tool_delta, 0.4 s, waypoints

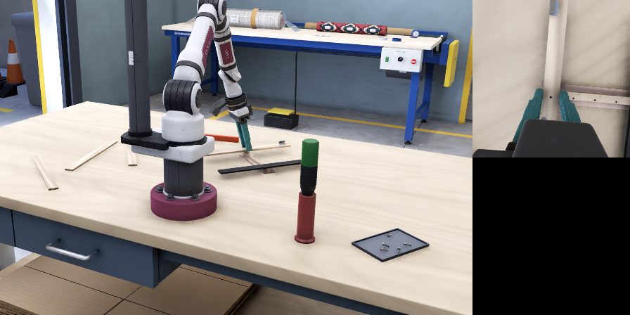R 44 562 1789, 24 97 10, 39 0 -92, 26. Camera 600, 1 32 95, 100 -2 0

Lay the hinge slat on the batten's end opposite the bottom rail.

R497501504500500500474
